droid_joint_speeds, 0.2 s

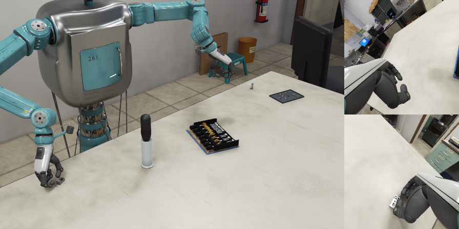R joints 63 71 -80 102 44 -64 113, 490 -426 12, 9 29 -95, 45 -87 -22, 6, tips 18 32 106, 18 62 108, 7 43 74. L joints 104 72 -103 118 50 -81 92, 502 397 162, 0 0 -100, -76 -64 0, 7, tips 18 -32 106, 18 -63 108, 7 -44 74. Torso joints 259. Base. Camera 1502 -806 823, -65 59 -48, 67 74 0

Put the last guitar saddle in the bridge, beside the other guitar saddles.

[-0.05, -0.07, 0.01, -0.07, -0.01, 0.10, 0.05, 0.94, 0.000, 0.000, 0.000, 0.000, 0.000, 0.000, 0.000, 0.000, 0.000, 0.00, 0.00, 0.00, 0.00, 0.00, 0.00, 0.00, 0.93, 0.000, 0.000, 0.000, 0.000, 0.000, 0.000, 0.000, 0.000, 0.000, 0.000, 0.000, 0.000, 0.00]
